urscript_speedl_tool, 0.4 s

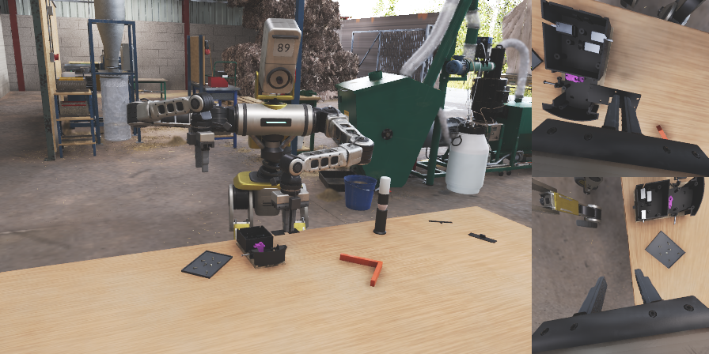R -199 381 1416, 0 100 1, 46 1 -89, 50. L 90 554 1330, 0 100 1, 93 0 37, 7. Base. Camera 643, 1 28 96, 100 -3 0

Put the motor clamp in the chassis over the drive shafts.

speedl(in_tool([0.000, 0.000, 0.000, 0.00, 0.00, 0.00]), a=5) # right
rq_move(139) # right
speedl(in_tool([0.034, -0.030, -0.002, 0.08, 0.00, 0.00]), a=5) # left
rq_move(255) # left
set_base([0.000, 0.000, 0.000])
